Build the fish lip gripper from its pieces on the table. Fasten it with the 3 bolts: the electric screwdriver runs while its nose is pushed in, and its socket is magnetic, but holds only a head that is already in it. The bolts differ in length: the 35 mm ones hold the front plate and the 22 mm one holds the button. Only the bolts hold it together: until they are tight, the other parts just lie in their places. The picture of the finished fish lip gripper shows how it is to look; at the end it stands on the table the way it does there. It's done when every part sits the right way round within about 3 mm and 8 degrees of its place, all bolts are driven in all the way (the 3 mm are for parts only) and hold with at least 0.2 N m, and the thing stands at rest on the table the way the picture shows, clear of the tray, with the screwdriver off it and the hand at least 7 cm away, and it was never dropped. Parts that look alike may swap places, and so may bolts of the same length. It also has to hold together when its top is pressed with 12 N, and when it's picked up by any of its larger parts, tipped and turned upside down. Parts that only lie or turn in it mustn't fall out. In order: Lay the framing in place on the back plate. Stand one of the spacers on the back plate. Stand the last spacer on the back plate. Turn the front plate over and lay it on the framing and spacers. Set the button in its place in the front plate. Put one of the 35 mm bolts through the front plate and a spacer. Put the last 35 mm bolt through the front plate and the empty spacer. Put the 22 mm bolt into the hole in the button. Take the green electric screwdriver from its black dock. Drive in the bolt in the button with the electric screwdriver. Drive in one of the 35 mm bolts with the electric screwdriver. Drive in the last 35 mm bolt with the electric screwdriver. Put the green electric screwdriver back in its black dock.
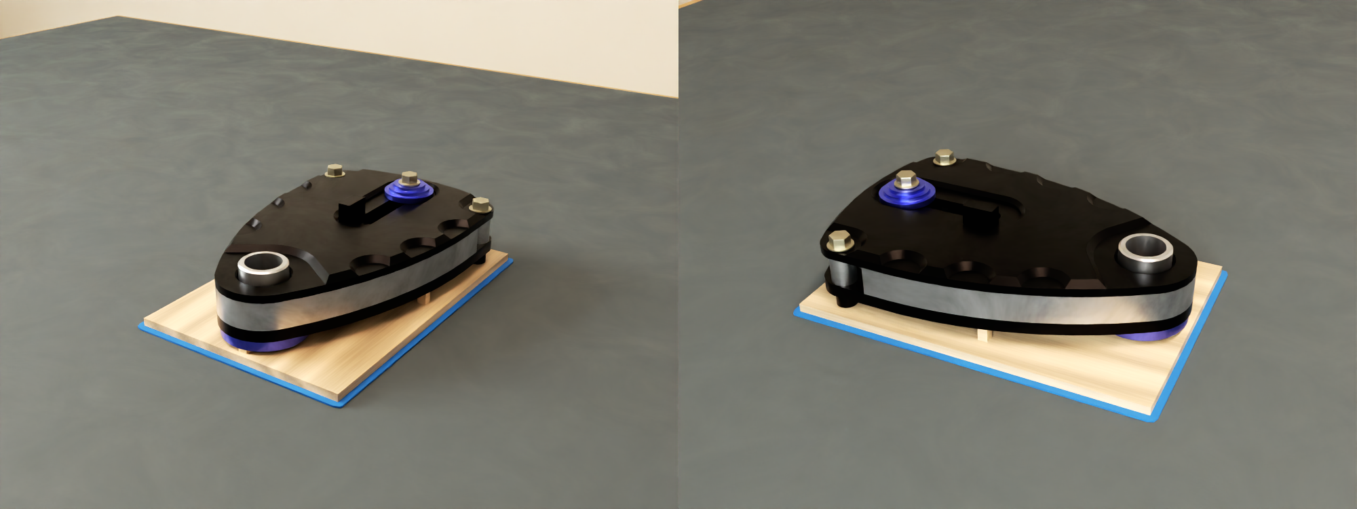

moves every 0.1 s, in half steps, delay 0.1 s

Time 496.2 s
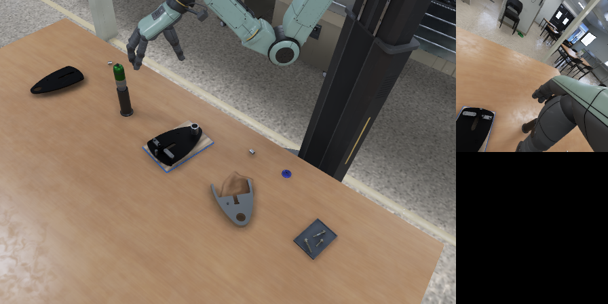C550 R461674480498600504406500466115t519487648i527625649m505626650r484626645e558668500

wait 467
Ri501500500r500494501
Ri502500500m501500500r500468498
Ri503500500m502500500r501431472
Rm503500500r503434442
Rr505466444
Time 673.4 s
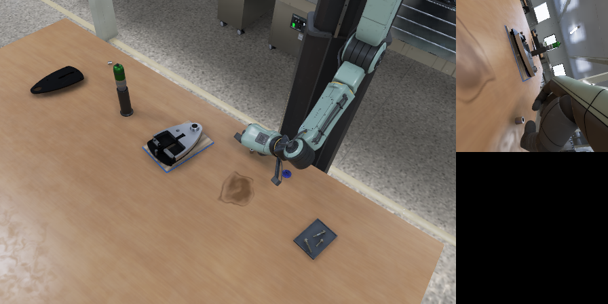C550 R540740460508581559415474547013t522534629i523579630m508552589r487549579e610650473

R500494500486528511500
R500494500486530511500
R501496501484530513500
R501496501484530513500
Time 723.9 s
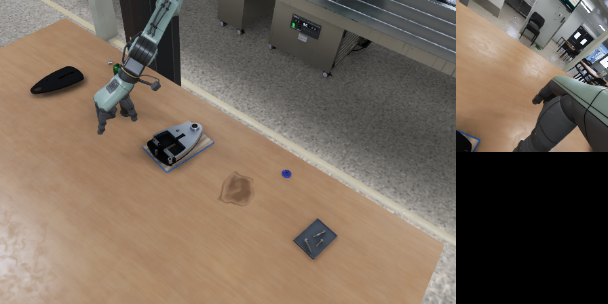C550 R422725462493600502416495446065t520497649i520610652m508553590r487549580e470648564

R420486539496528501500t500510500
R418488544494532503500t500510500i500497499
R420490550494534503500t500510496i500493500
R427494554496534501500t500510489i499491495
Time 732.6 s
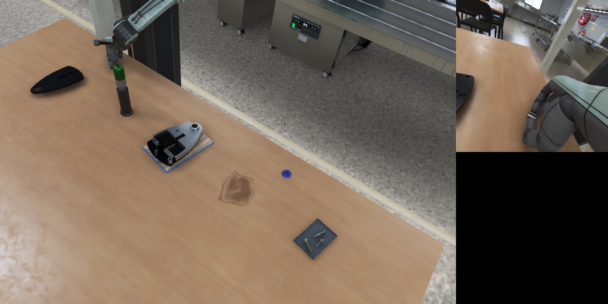C550 R397750568483598495468499595003t522540628i524572630m508552582r487548573e481650590

R500502500i500498500m500501498r500501498
Rt500502500i500498500m500501498r500502498
hold
R500502500t500502500i500498499
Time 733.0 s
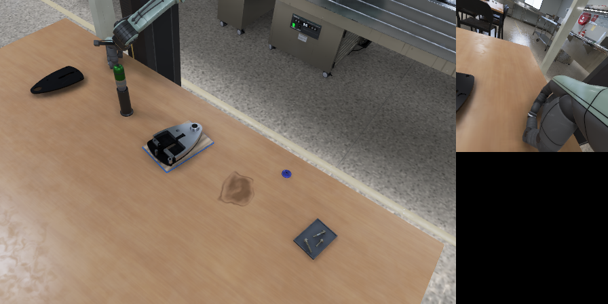C550 R397751568483598495468499595001t522542627i524571630m508553579r487551570e481650589

hold
R500502500t500502499
R500504500
Ri500498500
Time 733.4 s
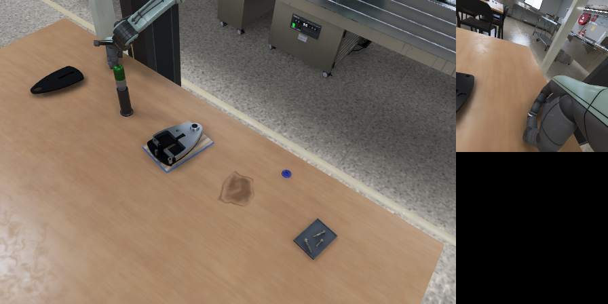C550 R397751568483598495468499595000t522542627i524571629m508553578r487551569e481650589

Rt500502500
hold
hold
R501502501
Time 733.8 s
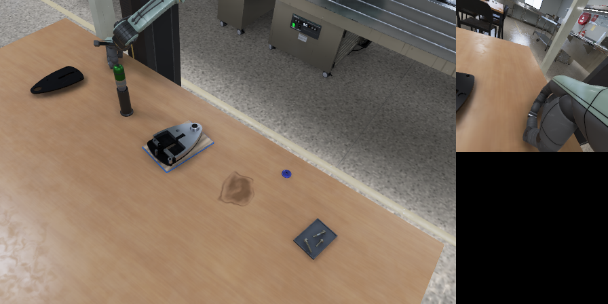C550 R397751568483598495468499595000t522542627i524571630m508553578r487551569e481650589

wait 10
R500500500
R500496500501500499500
R500492500504496499500i501497499
R499488499509492497500t501503500
R499486499513486493500
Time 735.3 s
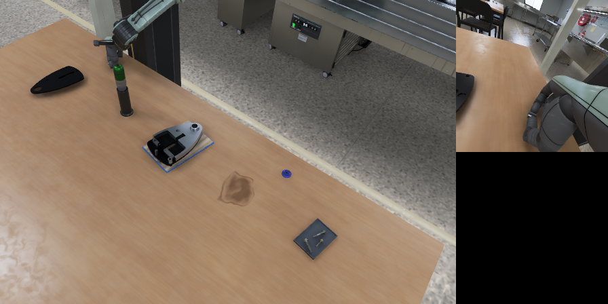C550 R397750568484599497466498594000t522542628i525570630m508553578r487551569e481650589

R499486499518480490500t501503499i500497499
R497490500521478490500t500503499
R497494500524476490500
R497494497526474489500
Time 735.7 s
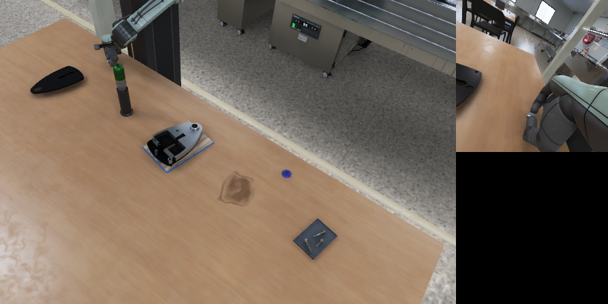C550 R397747569490599509452487587000t523543628i524570630m508553578r487551569e479650588

R499494499524474487500
R499496499523474489500
R497496497524476490500
R499496499524476490500
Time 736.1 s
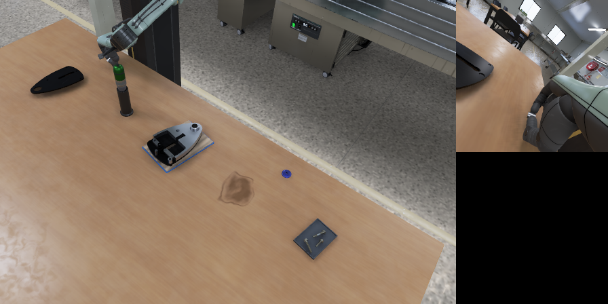C550 R396745569495596526434477572000t523543628i524570630m508553578r487551569e477651587

R499498499523474489500
R499498499523474489500
R499498499523476489500
R500498497523476489500
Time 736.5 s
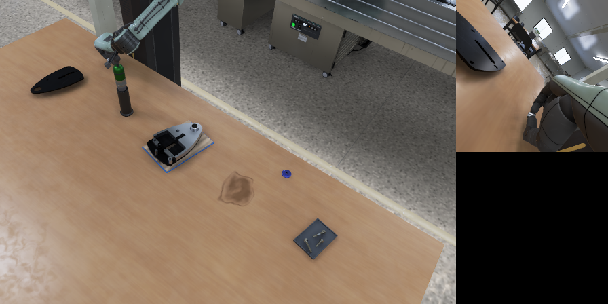C550 R396744570497590543420472553000t523543628i524570630m508553578r487551569e476651585

R500500497526474489500
R499500499526474489500
R500502500523474489500
R501502501523476489500
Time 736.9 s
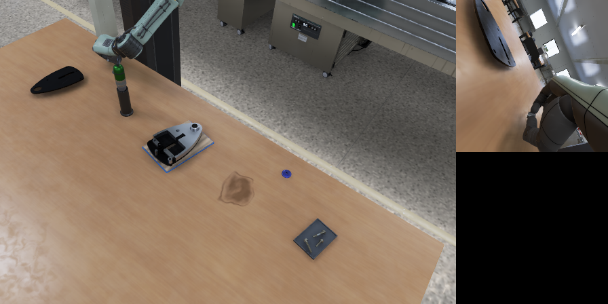C550 R395743570494581558409472530000t523543628i524570630m508553578r487551569e475651584

R503502500523476489500
R501502499523474489500
R500502500523474489500
R500502500523474489500
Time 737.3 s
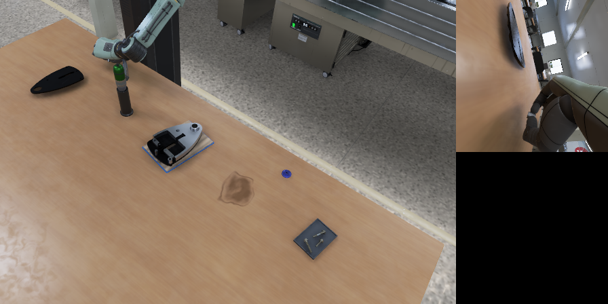C550 R395743570488570570403477507000t523543628i524570630m508553578r487551569e475651584

R503504500524474490500
R503506500524474490500
R501506501523476489500
R501506501523476489500
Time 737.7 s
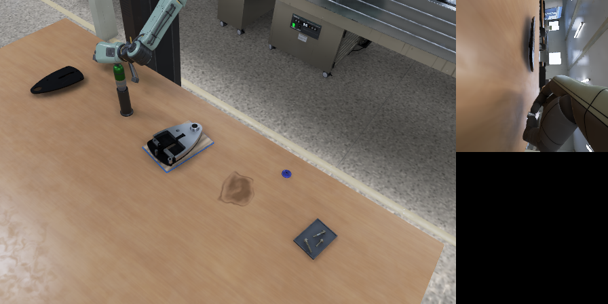C550 R394743570479557579402486484000t523543628i524570630m508553578r487551569e475651584

R501504501521478490500
R501504501517482492500
R501502501511488494500
R501502501507494496500
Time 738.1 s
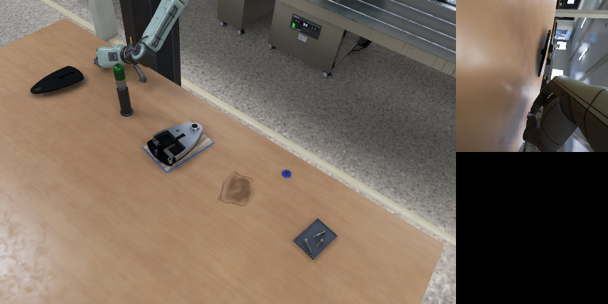C550 R394743570470547583405496468000t523543628i524570630m508553578r487551569e475651585

hold
R500500500
hold
hold
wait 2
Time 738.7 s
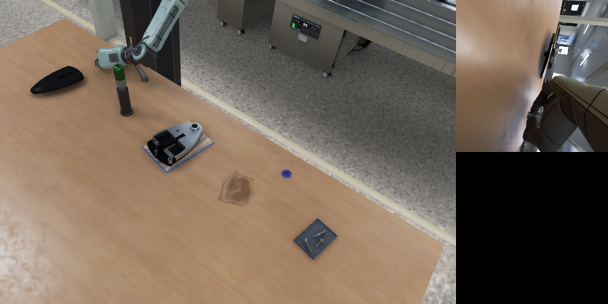C550 R394743570469546584406498467000t523543628i524570630m508553578r487551569e475651585

R500500500500498500500
hold
hold
hold
hold
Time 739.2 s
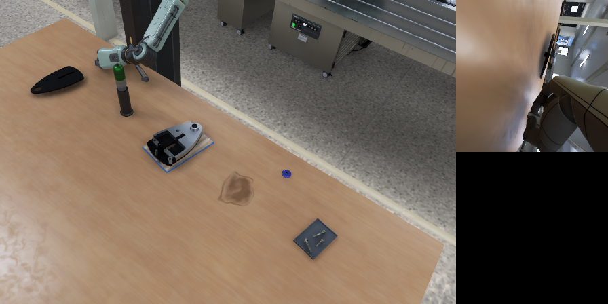C550 R394743570469546583406498466000t523543628i524570630m508553578r487551569e475651585

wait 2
R500502500
R500504500
R500504500
R500506500
R500508500
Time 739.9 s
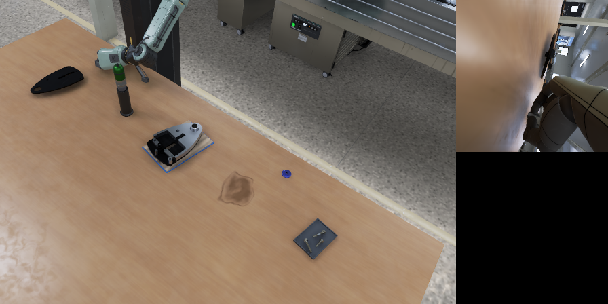C550 R394744570469546583406498466000t523543628i524570630m508553578r487551569e475651584

R500506500
R500504500
hold
hold
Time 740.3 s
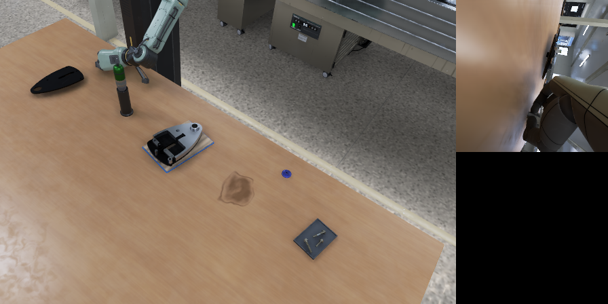C550 R394745570469546583406498466000t523543628i524570630m508553578r487551569e474651583

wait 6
Rt500501499i500499499
Rt500499500i500501500
hold
Rt500499500i500501500
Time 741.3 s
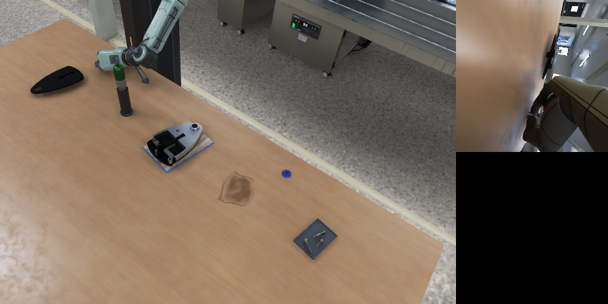C550 R394745570469546583406498466000t522542628i524571630m508553578r487551569e474651583

Rt500499500i500501500
Rt500498500i500502500
Rt500494500i499505500m500500502r500499502
Rt500492501i499507500m500499506r500498505
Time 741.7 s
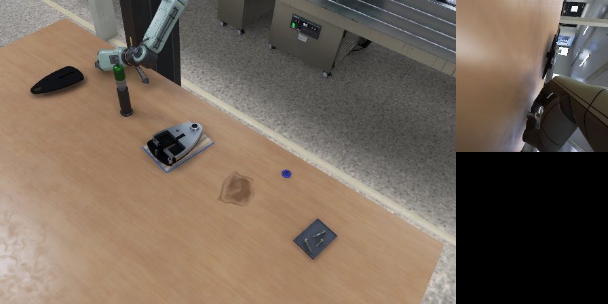C550 R394745570469546583406498466005t522540628i524574630m508553579r487551570e474651583

Rt500494500m500500507r500498507
Rt500497500m500500507r500499506
Rm500500505r500500505
Rr500500503
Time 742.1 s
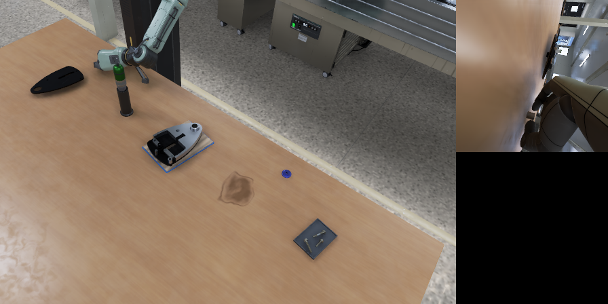C550 R394745570469546583406498466013t522534628i523579630m508552588r487549578e474651583

R500498500m500500502
R500494500
R500488500499504501500
R500484500494508503500
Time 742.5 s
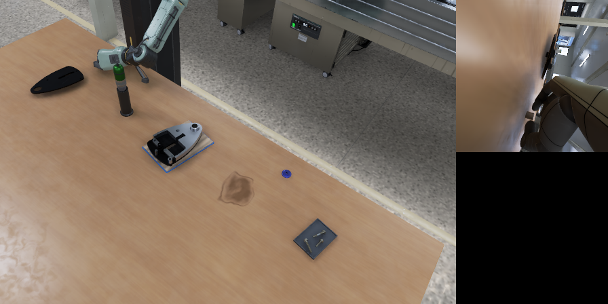C550 R394744570469546583406497467013t522534628i523579630m508552589r487549579e475651584

R499484499489514506500
R499486499486520508500
R499488499483524508500
R499492499480528511500
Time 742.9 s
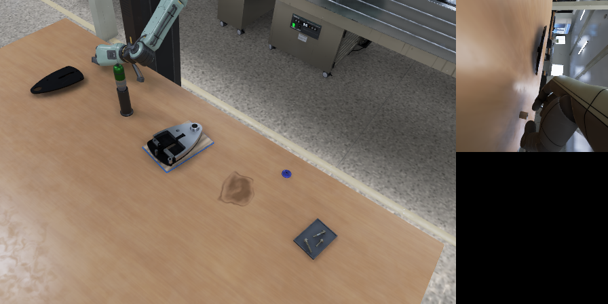C550 R394741570478554582402490481013t522534628i523579630m508552589r487549579e475651584

R497492500479530513500
R497492500480528511500
R499492499480528511500
R500492500480530511500
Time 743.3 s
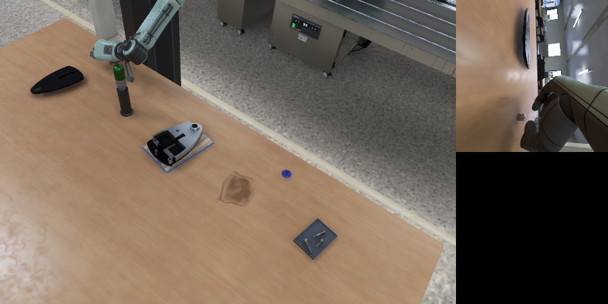C550 R395740570490565575402479505013t522534628i523579630m508552589r487549579e473651582

R499494501477530511500
R499494501477528511500
R500492500480528511500
R501492501480530511500
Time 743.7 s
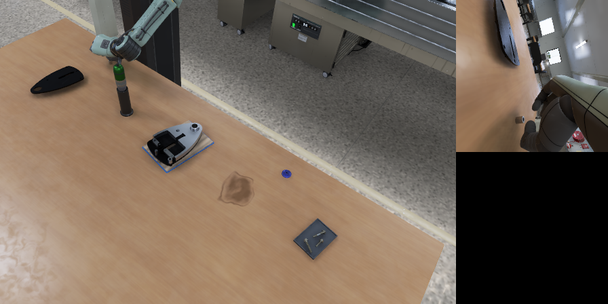C550 R396740570500577564409474531013t522534628i523579630m508552589r487549579e473650582

R499492501480530511500
R499494501480528511500
R500494500480528511500
R501494501477528511500
